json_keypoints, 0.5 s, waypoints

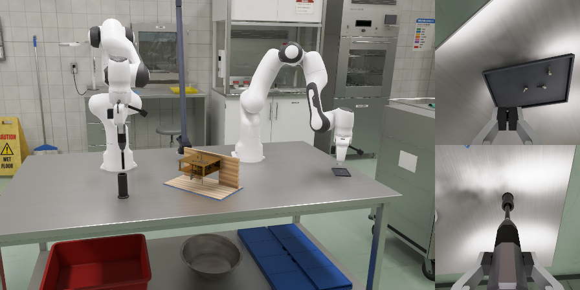R 462 -342 298, 0 -1 -100, 99 -12 0, 33. L 351 757 47, -1 0 -100, 84 -54 -1, 2. Camera 2079 -364 663, -93 25 -26, 25 97 2
{"right": {"points": [462.1, -340.9, 417.8, 435.9, -338.7, 297.7, 488.0, -345.1, 297.8]}, "left": {"points": [352.7, 757.0, 166.9, 360.7, 750.9, 46.8, 342.0, 763.0, 47.0]}}

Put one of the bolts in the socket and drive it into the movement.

{"right": {"points": [448.6, -247.9, 435.1, 442.4, -246.8, 314.9, 462.4, -246.4, 315.5]}, "left": {"points": [392.0, 679.2, 177.9, 377.4, 657.8, 60.1, 358.6, 672.8, 62.2]}}
